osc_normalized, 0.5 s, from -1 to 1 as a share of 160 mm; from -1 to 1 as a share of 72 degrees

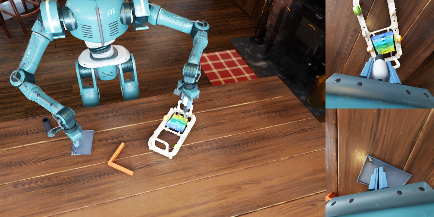R 478 -213 27, 0 0 -100, -88 -47 0, 2. L 475 347 167, 1 -1 -100, -95 -31 0, 34. Base. Camera 1309 -23 1074, -66 20 -72, 26 96 2

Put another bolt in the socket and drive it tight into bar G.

[0.000, 0.000, 0.000, 0.000, 0.000, 0.000, 1.00, 0.000, 0.000, 0.000, 0.000, 0.000, 0.000, 1.00, 0.000, 0.000, 0.000]
